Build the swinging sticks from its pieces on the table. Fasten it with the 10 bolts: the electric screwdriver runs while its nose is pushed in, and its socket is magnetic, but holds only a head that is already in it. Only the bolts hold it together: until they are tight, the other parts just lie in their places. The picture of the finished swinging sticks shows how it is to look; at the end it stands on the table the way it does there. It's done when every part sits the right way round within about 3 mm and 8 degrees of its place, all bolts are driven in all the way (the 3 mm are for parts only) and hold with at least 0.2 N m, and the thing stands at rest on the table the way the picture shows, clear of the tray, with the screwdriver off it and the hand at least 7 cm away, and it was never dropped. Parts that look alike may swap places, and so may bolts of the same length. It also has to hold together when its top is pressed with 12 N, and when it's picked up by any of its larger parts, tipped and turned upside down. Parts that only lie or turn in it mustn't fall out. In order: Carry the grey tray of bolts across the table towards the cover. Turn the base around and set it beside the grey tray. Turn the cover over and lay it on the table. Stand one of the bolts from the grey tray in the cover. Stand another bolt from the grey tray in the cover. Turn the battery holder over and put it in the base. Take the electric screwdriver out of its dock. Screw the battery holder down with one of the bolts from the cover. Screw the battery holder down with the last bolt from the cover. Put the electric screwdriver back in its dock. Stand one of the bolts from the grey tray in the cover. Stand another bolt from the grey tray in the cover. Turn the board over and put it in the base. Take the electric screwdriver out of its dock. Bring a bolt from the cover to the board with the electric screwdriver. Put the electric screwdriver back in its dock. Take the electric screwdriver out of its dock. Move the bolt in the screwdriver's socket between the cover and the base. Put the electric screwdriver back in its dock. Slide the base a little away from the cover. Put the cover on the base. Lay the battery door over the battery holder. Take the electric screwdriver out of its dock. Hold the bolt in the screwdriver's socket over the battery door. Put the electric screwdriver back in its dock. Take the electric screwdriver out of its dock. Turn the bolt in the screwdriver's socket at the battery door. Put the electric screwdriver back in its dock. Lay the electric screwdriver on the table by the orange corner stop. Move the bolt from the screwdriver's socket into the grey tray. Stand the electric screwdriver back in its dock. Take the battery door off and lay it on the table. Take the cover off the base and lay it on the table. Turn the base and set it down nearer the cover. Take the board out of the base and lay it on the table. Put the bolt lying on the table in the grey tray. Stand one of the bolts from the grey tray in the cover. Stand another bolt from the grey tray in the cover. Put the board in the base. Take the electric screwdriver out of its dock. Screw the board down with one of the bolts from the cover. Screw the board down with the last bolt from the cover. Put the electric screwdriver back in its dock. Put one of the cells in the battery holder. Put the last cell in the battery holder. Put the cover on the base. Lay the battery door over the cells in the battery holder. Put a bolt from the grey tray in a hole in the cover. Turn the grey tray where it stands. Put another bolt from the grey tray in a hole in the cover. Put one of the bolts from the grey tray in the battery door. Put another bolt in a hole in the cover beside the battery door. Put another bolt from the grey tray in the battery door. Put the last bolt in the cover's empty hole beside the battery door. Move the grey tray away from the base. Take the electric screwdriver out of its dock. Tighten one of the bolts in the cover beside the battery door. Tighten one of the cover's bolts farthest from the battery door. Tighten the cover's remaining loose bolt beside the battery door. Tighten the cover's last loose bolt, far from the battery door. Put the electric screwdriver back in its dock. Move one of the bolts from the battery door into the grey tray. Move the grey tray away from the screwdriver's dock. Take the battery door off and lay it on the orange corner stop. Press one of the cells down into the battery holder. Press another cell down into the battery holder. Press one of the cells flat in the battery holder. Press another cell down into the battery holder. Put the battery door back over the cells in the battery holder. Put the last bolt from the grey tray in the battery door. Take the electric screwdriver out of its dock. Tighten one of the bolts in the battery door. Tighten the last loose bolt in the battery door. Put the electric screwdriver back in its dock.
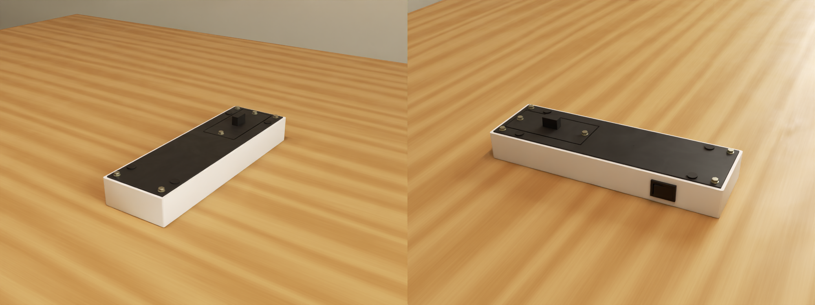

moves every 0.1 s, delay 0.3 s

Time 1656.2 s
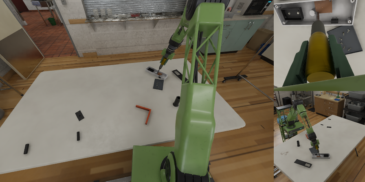C548 R562649478472596501582525449034e566515386 E502548

R496499503498500496500
R496499504498500496500
R496499504498500497500
R497499502498500497500
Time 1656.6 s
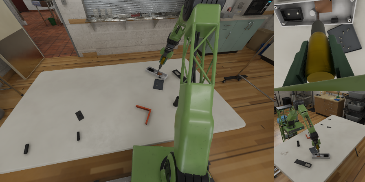C548 R560647479477597498583519448034e564516387 E502548

R498498501
R500498500
R501498500
R501498500
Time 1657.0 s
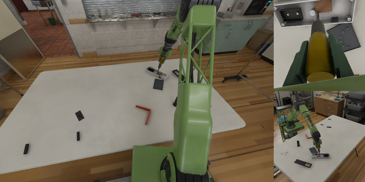C548 R558647480482598494584512447034e561517389 E502548

R501497499
hold
hold
R500499500500500500500
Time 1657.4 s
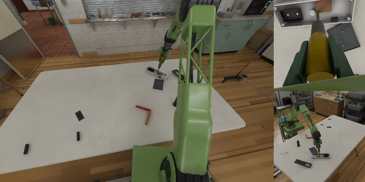C548 R558646480482598494584512447034e561517388 E502548

hold
hold
hold
hold
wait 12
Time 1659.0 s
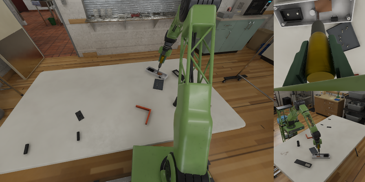C548 R559646480482598494584512447034e561517388 E502548

hold
hold
hold
hold
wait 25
